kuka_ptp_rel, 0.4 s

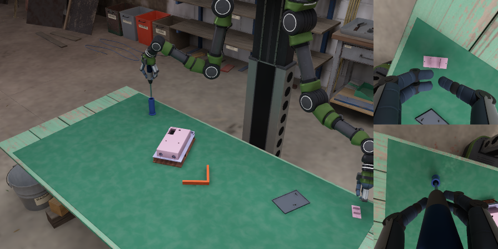R joints 53 2 120 -12 -83 -166, 321 -575 266, -1 -1 -100, -35 94 0, 26, tips 0 -21 144, 12 23 146, -12 22 146. L joints 74 21 65 33 -60 122, 289 736 88, 0 0 -100, 90 43 0, 8, tips 0 13 130, 12 -12 131, -12 -12 131. Torso joints 734. Base. Camera 1633 961 1231, -61 -57 -55, -68 73 -1

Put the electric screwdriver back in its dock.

R: PTP_REL {A1 0.00, A2 -2.16, A3 -5.55, A4 -0.32, A5 7.55, A6 1.59}
R: GRIP(10.7)
L: GRIP(8.6)
